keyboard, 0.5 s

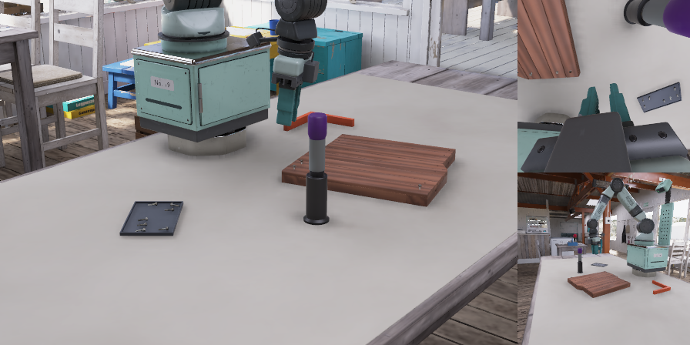R 48 415 1443, -11 99 5, -34 1 -94, 21. Camera 583, -1 34 94, 100 1 0

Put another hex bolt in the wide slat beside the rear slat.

> a102 r1 s13 i5 q7 j18
